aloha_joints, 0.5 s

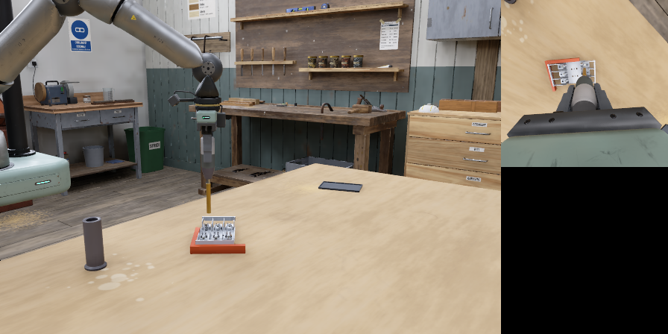R joints -33 42 13 84 -11 56 8, 486 393 208, 0 -1 -100, -65 76 -1, 36. Torso joints 552. Base. Camera 1297 -412 430, -62 75 -22, 77 64 0
[-0.573, 0.728, 0.232, 1.458, -0.191, 0.986, 0.146, 0.33, 0.552, 0.000, 0.000, 0.000]

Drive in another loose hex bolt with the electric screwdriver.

[-0.542, 0.744, 0.266, 1.518, -0.225, 0.908, 0.204, 0.24, 0.553, 0.000, 0.000, 0.000]
